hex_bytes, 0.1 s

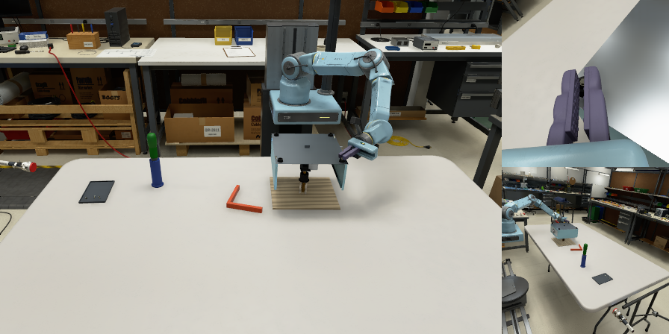R 319 596 1149, -76 18 -62, -63 0 77, 6. Base. Camera 811, 0 49 87, 100 -1 0

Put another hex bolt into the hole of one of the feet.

800800800800800800B4B800800800
